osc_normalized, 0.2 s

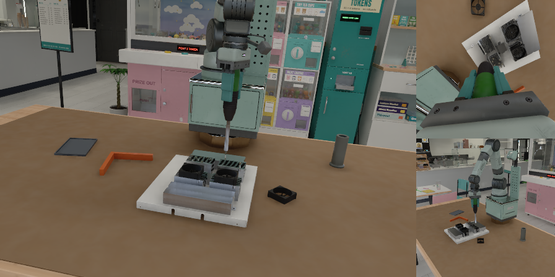R 328 47 244, 0 0 -100, 94 -34 0, 37. Camera 1210 152 428, -93 -17 -33, -20 98 7

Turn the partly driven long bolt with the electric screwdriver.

[0.003, 0.000, -0.022, 0.000, 0.000, 0.000, 0.99]
